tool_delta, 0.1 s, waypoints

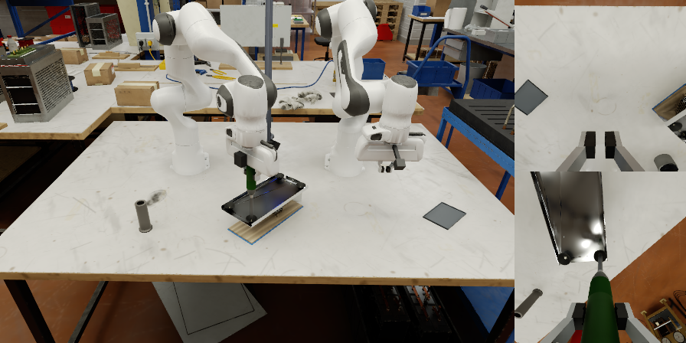R -17 531 893, 0 100 0, 67 0 -74, 31. L 407 547 950, 0 100 -1, -100 0 1, 10. Camera 805, 0 51 86, 100 0 0

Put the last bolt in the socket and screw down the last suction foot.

R500500498500500500490 L501500500500500500501
